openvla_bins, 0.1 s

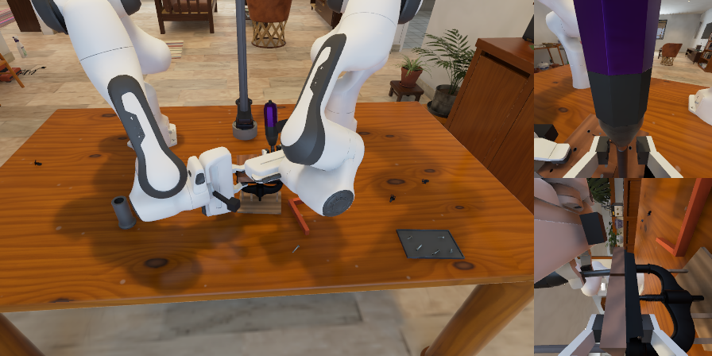R -66 -5 858, 89 -28 37, -1 78 63, 34. L 17 -71 832, -43 -44 79, 90 -29 33, 28. Camera 669, 1 -78 -63

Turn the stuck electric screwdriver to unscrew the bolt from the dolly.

128 128 128 128 128 128 0 128 128 128 128 128 128 0
